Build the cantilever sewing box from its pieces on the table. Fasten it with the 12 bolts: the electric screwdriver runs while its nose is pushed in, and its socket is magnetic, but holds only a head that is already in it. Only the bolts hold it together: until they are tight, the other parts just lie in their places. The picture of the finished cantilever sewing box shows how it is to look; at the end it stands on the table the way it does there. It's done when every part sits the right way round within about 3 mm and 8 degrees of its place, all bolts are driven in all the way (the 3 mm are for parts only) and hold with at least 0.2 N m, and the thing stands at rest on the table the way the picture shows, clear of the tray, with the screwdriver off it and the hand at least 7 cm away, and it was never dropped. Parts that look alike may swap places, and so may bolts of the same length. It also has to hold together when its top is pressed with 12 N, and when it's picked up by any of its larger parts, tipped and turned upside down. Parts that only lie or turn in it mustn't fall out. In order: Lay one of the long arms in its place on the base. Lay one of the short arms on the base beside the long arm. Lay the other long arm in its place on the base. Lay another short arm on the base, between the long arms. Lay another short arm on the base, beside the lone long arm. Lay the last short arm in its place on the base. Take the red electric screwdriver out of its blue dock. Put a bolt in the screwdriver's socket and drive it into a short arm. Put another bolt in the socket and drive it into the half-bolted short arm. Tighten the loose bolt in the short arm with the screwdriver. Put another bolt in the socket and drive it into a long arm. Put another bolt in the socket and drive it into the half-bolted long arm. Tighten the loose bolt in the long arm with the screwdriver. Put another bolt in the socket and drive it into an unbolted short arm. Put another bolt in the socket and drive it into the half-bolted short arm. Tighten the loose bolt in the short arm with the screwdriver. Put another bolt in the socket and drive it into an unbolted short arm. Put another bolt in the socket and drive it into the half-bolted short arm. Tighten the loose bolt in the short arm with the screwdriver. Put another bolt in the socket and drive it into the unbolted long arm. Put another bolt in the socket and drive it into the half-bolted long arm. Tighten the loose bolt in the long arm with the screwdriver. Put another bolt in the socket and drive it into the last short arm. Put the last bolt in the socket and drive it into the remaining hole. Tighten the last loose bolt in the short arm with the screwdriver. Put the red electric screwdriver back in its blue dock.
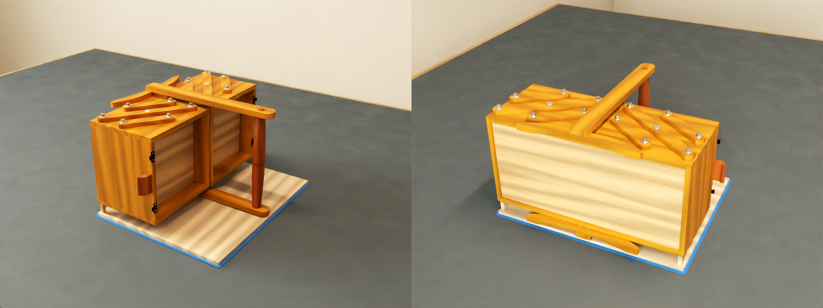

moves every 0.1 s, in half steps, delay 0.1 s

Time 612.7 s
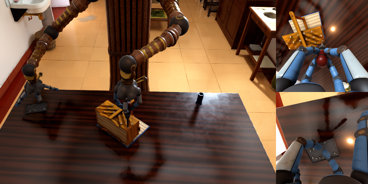C542 R323793560491599513559515420009t500486663i643500660m499514662r354500658e340710655 L488723470498600502599502485028t500523678i523500677m501476678r476500678e558641547

Lt502473483
L502498504t502473483e487498499
L502500504t502473483
Lt502473483r538499474
L503502503t502473483m499543469
Lt502473483
Lt502473483
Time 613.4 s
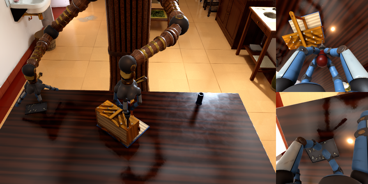C542 R323793560491599513559515420009t500486663i643500660m499514662r354500658e340709655 L488723470498600502599502485028t500523678i523500677m501476678r476500678e558641547

Lt502473483
Lt502473483
L503502503t502473483
Lt502473483
Lt502473483
L502502504t502473483
Lt502473483
Lt502473483
L503504503t502473483
Lt502473483
Lt502473483
Lt502473483
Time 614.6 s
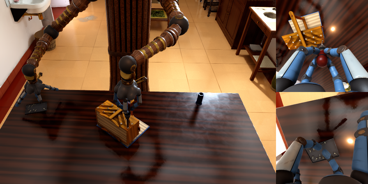C542 R322793560491599513559515420009t500486663i643500660m499514662r354500658e340709655 L488723470498600502599502485028t500523678i523500677m501476678r476500678e557641547

Lt502473483
Lt502473483
Lt502473483
Lt502473483
L502504504t502473483
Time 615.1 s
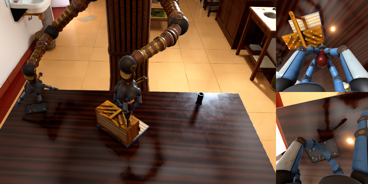C542 R322793560491599513559515420009t500486663i643500660m499514662r354500658e340709655 L488723470498600502599502485028t500523678i523500677m501476678r476500678e557641547

Lt502473483
Lt502473483
L503504503t502473483
Lt502473483
Lt502473483
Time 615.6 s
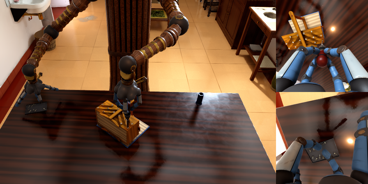C542 R322793560491599513559515420009t500486663i643500660m499514662r354500658e340709655 L488724470498600502599502485028t500523678i523500677m500476678r476500678e557641547

L502504504t502473483
Lt502473483
Lt502473483
Lt502473483
L503504503t502473483
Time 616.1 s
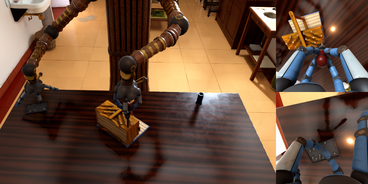C542 R323793560491599513559515420009t500486663i643500660m499514662r354500658e340709655 L488724470498600502599502485028t500523678i523500677m500476678r476500678e557641547

Lt502473483
Lt502473483
L502504504t502473483
Lt502473483
Lt502473483
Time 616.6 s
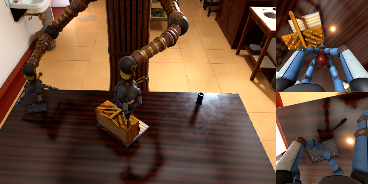C542 R323793560491599513559515420009t500486663i643500660m499514662r354500658e340709655 L488724470498600502599502485028t500523678i523500677m500476678r476500678e557641547

L503504503t502473483
Lt502473483
Lt502473483
Lt502473483
Lt502473483
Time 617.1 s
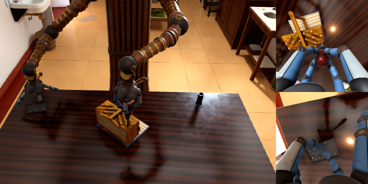C542 R323793560491599513559515420009t500486663i643500660m499514662r354500658e340709655 L488724469498600502599502485028t500523678i523500677m500476678r476500678e557642547

Lt502473483
Lt502473483
Lt502473483
Lt502473483
Lt502473483
